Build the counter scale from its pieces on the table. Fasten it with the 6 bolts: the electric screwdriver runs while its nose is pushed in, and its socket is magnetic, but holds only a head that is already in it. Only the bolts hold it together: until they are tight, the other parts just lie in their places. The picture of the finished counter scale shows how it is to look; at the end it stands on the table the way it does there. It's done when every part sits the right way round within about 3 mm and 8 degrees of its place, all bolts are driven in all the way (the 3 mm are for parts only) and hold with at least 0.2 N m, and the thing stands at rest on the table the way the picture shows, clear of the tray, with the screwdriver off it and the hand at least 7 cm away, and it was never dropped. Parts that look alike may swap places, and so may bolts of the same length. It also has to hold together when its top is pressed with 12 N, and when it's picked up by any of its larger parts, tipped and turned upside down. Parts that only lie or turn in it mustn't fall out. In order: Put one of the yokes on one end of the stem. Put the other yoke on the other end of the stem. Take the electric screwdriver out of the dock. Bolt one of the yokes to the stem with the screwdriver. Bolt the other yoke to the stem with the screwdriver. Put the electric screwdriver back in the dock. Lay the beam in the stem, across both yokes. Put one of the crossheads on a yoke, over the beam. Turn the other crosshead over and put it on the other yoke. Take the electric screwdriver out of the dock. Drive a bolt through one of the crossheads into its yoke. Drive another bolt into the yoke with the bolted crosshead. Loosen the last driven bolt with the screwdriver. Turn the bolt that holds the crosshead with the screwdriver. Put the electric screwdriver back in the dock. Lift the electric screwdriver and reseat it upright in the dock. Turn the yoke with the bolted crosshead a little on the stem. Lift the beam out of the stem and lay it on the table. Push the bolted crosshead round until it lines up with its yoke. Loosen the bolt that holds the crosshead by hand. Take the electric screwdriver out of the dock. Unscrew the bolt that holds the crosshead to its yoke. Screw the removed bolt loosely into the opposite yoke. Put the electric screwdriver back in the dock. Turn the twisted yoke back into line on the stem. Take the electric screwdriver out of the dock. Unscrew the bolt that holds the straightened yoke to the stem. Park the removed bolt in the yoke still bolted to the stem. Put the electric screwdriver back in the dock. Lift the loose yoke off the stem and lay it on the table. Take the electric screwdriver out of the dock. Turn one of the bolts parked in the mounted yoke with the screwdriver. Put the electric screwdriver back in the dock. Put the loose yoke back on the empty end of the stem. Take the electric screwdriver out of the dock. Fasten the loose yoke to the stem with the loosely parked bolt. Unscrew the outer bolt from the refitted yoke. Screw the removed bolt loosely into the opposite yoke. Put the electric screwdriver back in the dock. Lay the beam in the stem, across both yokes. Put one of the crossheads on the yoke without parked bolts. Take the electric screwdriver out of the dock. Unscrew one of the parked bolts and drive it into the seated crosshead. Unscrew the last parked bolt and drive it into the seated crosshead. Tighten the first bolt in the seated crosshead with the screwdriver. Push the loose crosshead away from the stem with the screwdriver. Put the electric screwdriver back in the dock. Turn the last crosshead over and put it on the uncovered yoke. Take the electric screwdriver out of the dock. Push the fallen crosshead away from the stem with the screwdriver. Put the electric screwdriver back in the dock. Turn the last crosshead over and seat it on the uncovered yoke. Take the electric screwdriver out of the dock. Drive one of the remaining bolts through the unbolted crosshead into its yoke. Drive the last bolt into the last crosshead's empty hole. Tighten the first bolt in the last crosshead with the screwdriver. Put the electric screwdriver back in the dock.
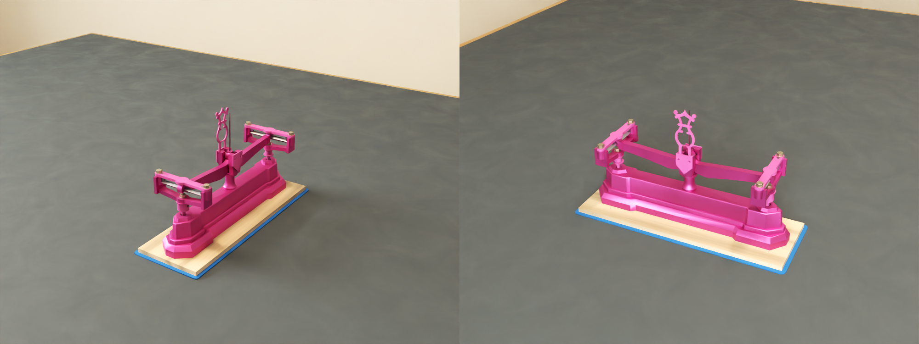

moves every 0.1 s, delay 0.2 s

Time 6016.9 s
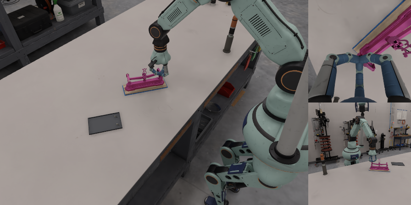C546 R506693477504600497448505585000t500493632i505503631m495502631e558571445

hold
hold
hold
hold
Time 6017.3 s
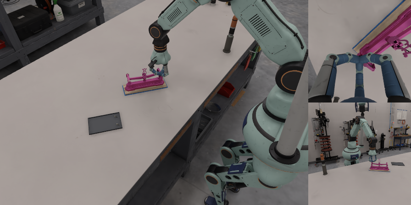C546 R506693477504600497448505585000t500493632i505503631m495502631e558571445

hold
hold
hold
hold
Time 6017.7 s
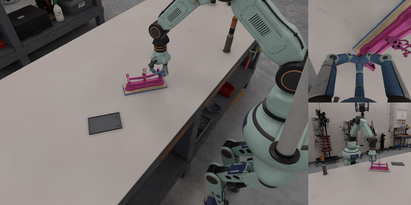C546 R506693477504600497448505585000t500493632i505503631m495502631e558571445

hold
hold
hold
hold
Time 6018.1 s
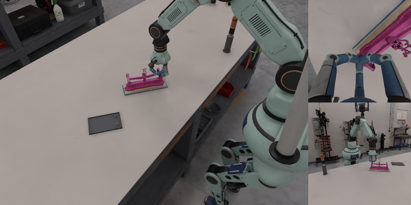C546 R506693477504600497448505585000t500493632i505503631m495502631e558571445

hold
hold
hold
hold
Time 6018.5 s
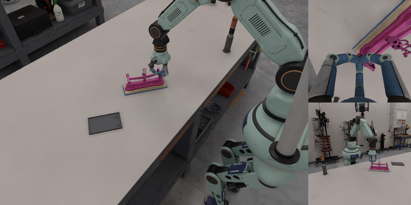C546 R506693477504600497448505585000t500493632i505503631m495502631e558571445

hold
hold
hold
hold
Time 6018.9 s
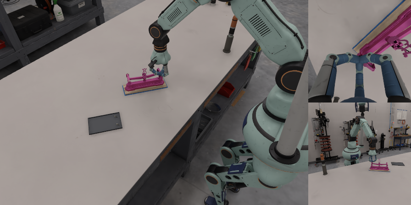C546 R506693477504600497448505585000t500493632i505503631m495502631e558571445

hold
hold
hold
hold
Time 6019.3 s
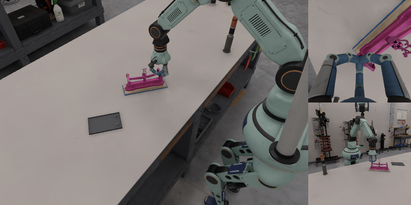C546 R506693477504600497448505585000t500493632i505503631m495502631e558571446

hold
hold
hold
hold
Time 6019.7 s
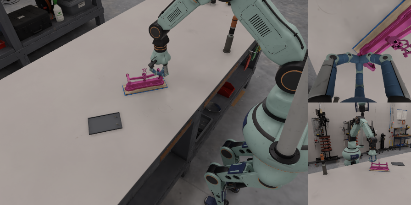C546 R506693477504600497448505585000t500493632i505503631m495502631e558571446

hold
hold
hold
hold
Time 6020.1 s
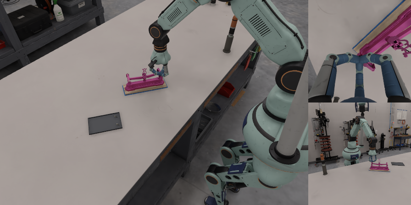C546 R506693477504600497448505585000t500493632i505503631m495502631e558571446

hold
hold
hold
hold
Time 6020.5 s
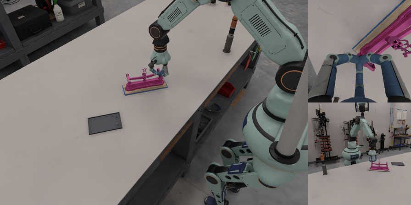C546 R506693477504600497448505585000t500493632i505503631m495502631e558571446

hold
hold
hold
hold
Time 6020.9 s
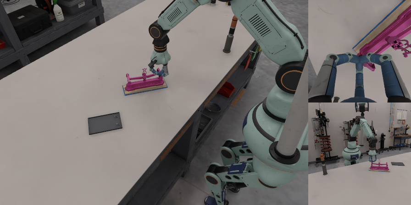C546 R506693477504600497448505585000t500493632i505503631m495502631e558571446

hold
hold
hold
hold
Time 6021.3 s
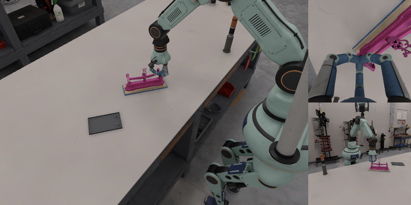C546 R506693477504600497448505585000t500493632i505503631m495502631e558571446

hold
hold
hold
hold
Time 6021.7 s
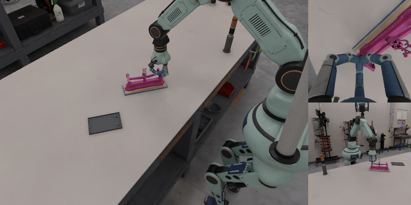C546 R506693477504600497448505585000t500493632i505503631m495502631e558571446

hold
hold
hold
hold
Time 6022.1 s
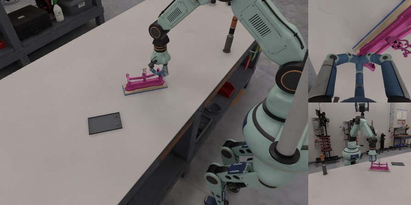C546 R506693477504600497448505585000t500493632i505503631m495502631e558571446

hold
hold
R500502501
hold
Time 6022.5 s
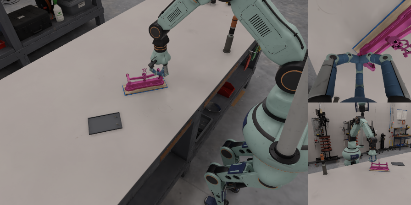C546 R506693477504600497448505585000t500493632i505503631m495502631e558571446

R499502501
hold
hold
Ri497498498
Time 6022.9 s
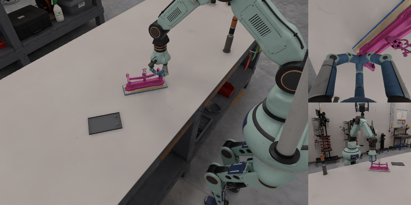C546 R505693477504600497448505585000t500493632i505503631m495502631e557572446

R500499500t500503499m503498498
R500499501t500502499
Rt500502499
Rt500503498i496498497m504498497
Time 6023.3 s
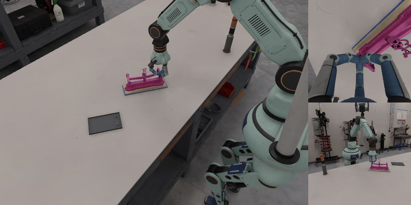C546 R505694478504600497448505585000t500494632i505502631m496503631e557572446

hold
Rt500502499i496499498m503498498
hold
hold
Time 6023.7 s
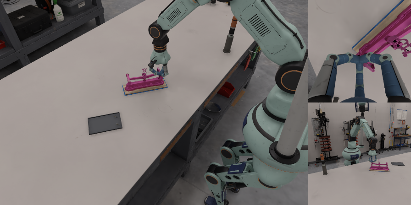C546 R505694478504600497448505585000t500494631i505502631m496503631e557572446

hold
hold
hold
hold
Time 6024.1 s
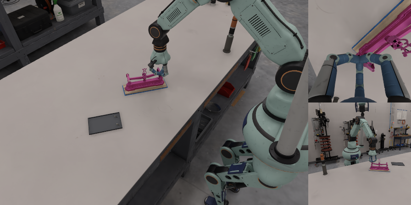C546 R505694478504600497448505585000t500494632i505502632m496503631e557572446

hold
hold
hold
hold
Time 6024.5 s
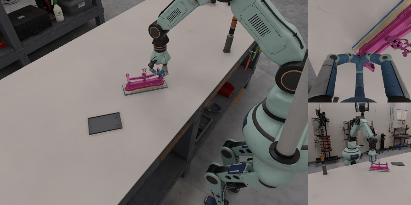C546 R505694478504600497448505585000t500494632i505502632m496503631e557572446

hold
hold
hold
hold
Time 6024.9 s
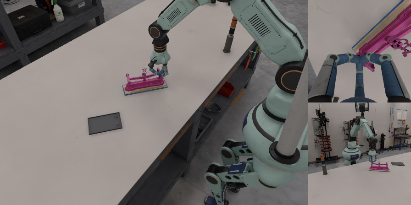C546 R505694478504600497448505585000t500494632i505502632m496503631e557572446

hold
hold
hold
hold
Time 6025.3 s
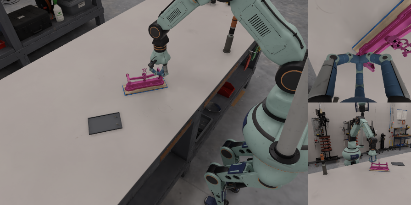C546 R505694478504600497448505585000t500494632i505502632m496503631e557572446

hold
hold
hold
hold
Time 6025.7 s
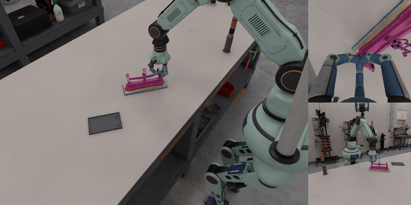C546 R505694478504600497448505585000t500494632i505502632m496503631e557572446

hold
hold
hold
hold
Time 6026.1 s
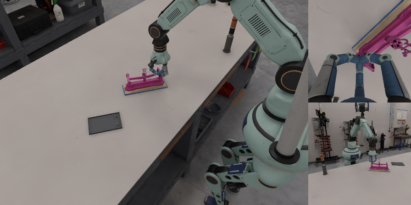C546 R505694478504600497448505585000t500494632i505502632m496503631e557572446

hold
hold
hold
hold
